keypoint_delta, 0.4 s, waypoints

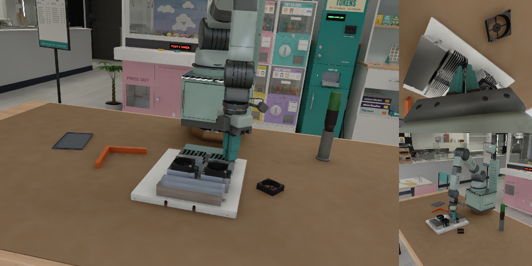R 110 347 829, 0 100 0, 57 0 -82, 10. Camera 428, 2 33 94, 100 -7 0

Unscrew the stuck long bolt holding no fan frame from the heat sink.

R501500500512500504486500494
